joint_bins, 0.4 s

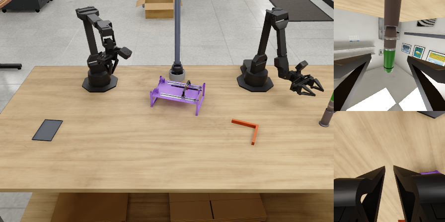R joints 29 -10 98 -2 91 -37, 335 -327 241, 4 -3 -100, -91 40 -5, 15. L joints -34 0 159 0 -69 0, 369 679 149, 83 56 1, -56 83 -1, 66. Camera 1519 -42 956, -78 -1 -63, -1 100 -1

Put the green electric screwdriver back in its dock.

done
